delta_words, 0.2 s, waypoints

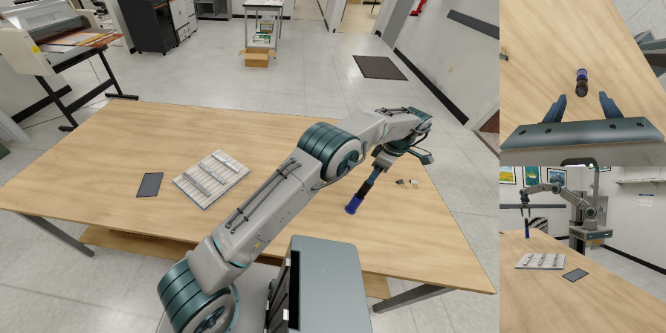R 449 547 471, -1 100 -1, -71 -1 -70, 62. Base. Head -80 47. Camera 785, 0 73 69, 100 0 0

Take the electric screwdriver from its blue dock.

R right 2 down 31 cw 15 B500500500 E502500
